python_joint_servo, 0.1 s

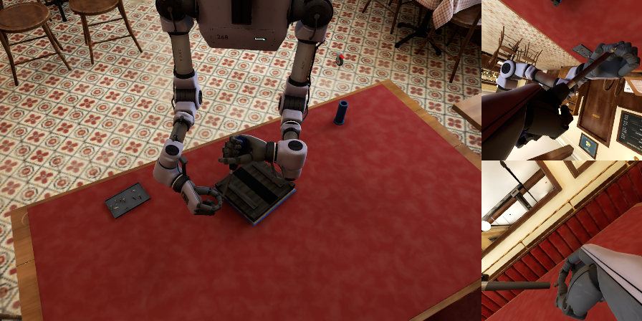R joints 6 -3 93 68 -60 8, 512 -22 195, -7 96 -26, 100 8 1, 0, tips 15 40 108, 21 50 109, 5 43 71, -11 40 63, -27 38 57. L joints 7 -6 91 -95 89 -30, 452 -32 362, 48 -78 39, 62 62 47, 0, tips 35 -63 104, 21 -37 68, 5 -37 68, -11 -32 65, -25 -30 62. Torso joints 546. Base. Camera 1161 96 1205, -63 -6 -77, -9 100 0
right.servo_j([0.098, -0.061, 1.632, 1.179, -1.051, 0.146])
right.gripper.move(0.000)
right.move_thumb(0.015, 0.040, 0.108)
right.move_index(0.021, 0.050, 0.109)
right.move_middle(0.005, 0.043, 0.071)
right.move_ring(-0.011, 0.040, 0.063)
right.move_little(-0.027, 0.038, 0.057)
left.servo_j([0.124, -0.104, 1.583, -1.654, 1.559, -0.526])
left.gripper.move(0.000)
left.move_thumb(0.035, -0.063, 0.104)
left.move_index(0.021, -0.037, 0.068)
left.move_middle(0.005, -0.037, 0.068)
left.move_ring(-0.011, -0.032, 0.065)
left.move_little(-0.025, -0.030, 0.062)
torso.move(0.546)
base.move(0.000, 0.000, 0.000)

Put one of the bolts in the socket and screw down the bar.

right.servo_j([0.082, -0.076, 1.686, 1.116, -1.075, 0.190])
right.move_thumb(0.016, 0.044, 0.107)
right.move_index(0.021, 0.047, 0.107)
right.move_ring(-0.011, 0.040, 0.064)
left.servo_j([0.126, -0.104, 1.585, -1.657, 1.559, -0.522])
left.move_thumb(0.035, -0.065, 0.102)
left.move_index(0.022, -0.044, 0.058)
left.move_middle(0.005, -0.045, 0.056)
left.move_ring(-0.012, -0.040, 0.051)
left.move_little(-0.027, -0.040, 0.045)
